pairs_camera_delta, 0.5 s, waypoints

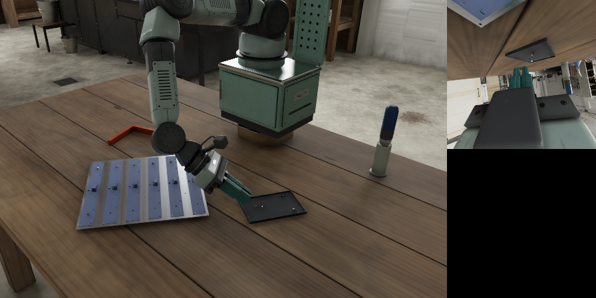R 48 110 940, 78 59 18, 16 -47 87, 6. Camera 609, 0 -88 -48

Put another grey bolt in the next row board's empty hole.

position x=-156 y=-4 z=-7 rotation rx=+8.7 ry=+5.8 rz=+31.9 grip=-6
